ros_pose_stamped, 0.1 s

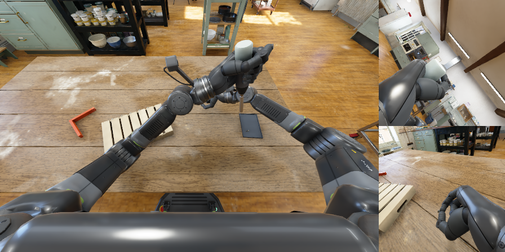R 535 -57 832, -23 67 -71, 92 39 6, 0, tips 18 41 106, 19 54 107, 6 45 63, -11 43 56, -22 42 51. L 348 -172 1178, -48 -79 37, -88 42 -24, 0, tips 35 -63 103, 20 -37 69, 5 -35 69, -9 -31 64, -22 -30 62. Base. Head 0 53. Camera 104 -2 1324, 53 0 -85, 0 -100 0
right_pose: {position: {x: 0.5352, y: -0.0573, z: 0.8317}, orientation: {x: -0.502, y: -0.776, z: -0.234, w: 0.301}}
right_gripper: {position: 0.0000}
right_thumb: {thumb_x: 0.0179, thumb_y: 0.0412, thumb_z: 0.1056}
right_index: {index_x: 0.0194, index_y: 0.0540, index_z: 0.1072}
right_middle: {middle_x: 0.0065, middle_y: 0.0447, middle_z: 0.0630}
right_ring: {ring_x: -0.0105, ring_y: 0.0428, ring_z: 0.0558}
right_little: {little_x: -0.0222, little_y: 0.0419, little_z: 0.0509}
left_pose: {position: {x: 0.3480, y: -0.1724, z: 1.1776}, orientation: {x: 0.211, y: -0.520, z: 0.495, w: 0.664}}
left_gripper: {position: 0.0000}
left_thumb: {thumb_x: 0.0349, thumb_y: -0.0633, thumb_z: 0.1028}
left_index: {index_x: 0.0199, index_y: -0.0366, index_z: 0.0688}
left_middle: {middle_x: 0.0054, middle_y: -0.0350, middle_z: 0.0687}
left_ring: {ring_x: -0.0090, ring_y: -0.0313, ring_z: 0.0644}
left_little: {little_x: -0.0215, little_y: -0.0298, little_z: 0.0625}
base: {forward: 0.0000, left: 0.0000, turn_left: 0.000}
head: {pan: 0.001, tilt: 0.931}

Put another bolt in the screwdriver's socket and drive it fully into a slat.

right_pose: {position: {x: 0.5278, y: -0.0616, z: 0.8354}, orientation: {x: -0.535, y: -0.722, z: -0.282, w: 0.335}}
right_thumb: {thumb_x: 0.0184, thumb_y: 0.0464, thumb_z: 0.1027}
right_index: {index_x: 0.0200, index_y: 0.0498, index_z: 0.1049}
right_middle: {middle_x: 0.0064, middle_y: 0.0446, middle_z: 0.0631}
right_ring: {ring_x: -0.0107, ring_y: 0.0429, ring_z: 0.0554}
right_little: {little_x: -0.0219, little_y: 0.0419, little_z: 0.0510}
left_pose: {position: {x: 0.3480, y: -0.1725, z: 1.1781}, orientation: {x: 0.211, y: -0.522, z: 0.494, w: 0.662}}
left_thumb: {thumb_x: 0.0340, thumb_y: -0.0653, thumb_z: 0.1017}
left_index: {index_x: 0.0207, index_y: -0.0457, index_z: 0.0549}
left_middle: {middle_x: 0.0046, middle_y: -0.0470, middle_z: 0.0597}
left_ring: {ring_x: -0.0103, ring_y: -0.0433, ring_z: 0.0536}
left_little: {little_x: -0.0220, little_y: -0.0407, little_z: 0.0470}
